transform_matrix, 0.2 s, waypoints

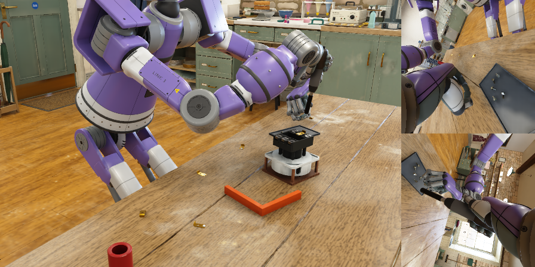R 543 219 1010, 59 70 -41, -74 67 7, 0, tips 64 96 79, 21 38 83, 6 33 75, -11 31 69. L 450 250 827, 35 -21 -91, 43 90 -4, 0, tips 18 -41 106, 19 -54 107, 7 -45 63, -10 -44 56. Base. Camera 888 -944 1254, -54 77 -36, 82 57 0
right matrix: -0.327 -0.740 0.588 0.543 -0.262 0.669 0.696 0.219 -0.908 0.073 -0.413 1.010; gripper: 0.000; thumb: 0.064 0.096 0.079; index: 0.021 0.038 0.083; middle: 0.006 0.033 0.075; ring: -0.011 0.031 0.069
left matrix: -0.834 0.430 0.346 0.450 0.379 0.902 -0.208 0.250 -0.402 -0.043 -0.915 0.827; gripper: 0.000; thumb: 0.018 -0.041 0.106; index: 0.019 -0.054 0.107; middle: 0.007 -0.045 0.063; ring: -0.010 -0.044 0.056
base: 0.000 0.000 0.000

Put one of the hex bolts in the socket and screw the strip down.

right matrix: -0.330 -0.739 0.587 0.543 -0.265 0.669 0.694 0.219 -0.906 0.074 -0.417 1.011; thumb: 0.064 0.096 0.081; index: 0.021 0.037 0.079; middle: 0.006 0.035 0.070; ring: -0.012 0.033 0.065
left matrix: -0.745 0.501 0.441 0.453 0.400 0.864 -0.305 0.243 -0.534 -0.051 -0.844 0.830; thumb: 0.020 -0.059 0.093; index: 0.023 -0.036 0.094; ring: -0.010 -0.043 0.056
